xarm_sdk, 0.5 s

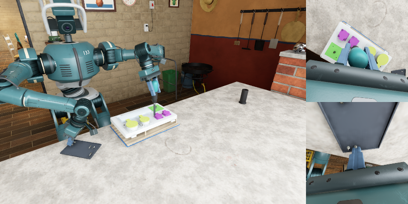R 411 -155 18, -30 -36 -88, 76 -65 1, 0. L 510 259 200, 32 13 -94, 36 -93 0, 34. Base. Camera 1163 -209 530, -74 51 -43, 57 82 -1
right.set_servo_cartesian([411.5, -154.6, 18.3, 179.6, 28.0, 49.0])
right.set_gripper_position(0)
left.set_servo_cartesian([510.1, 259.5, 200.4, -179.8, -20.3, 20.9])
left.set_gripper_position(266)
base.move(0.0, 0.0, 0.0)

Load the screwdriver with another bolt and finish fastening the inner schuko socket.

right.set_servo_cartesian([421.7, -152.1, 18.4, 179.6, 28.0, 49.1])
right.set_gripper_position(3)
left.set_servo_cartesian([510.2, 258.9, 196.0, -180.1, -19.8, 20.9])
left.set_gripper_position(3)
base.move(0.1, -0.2, 0.0)
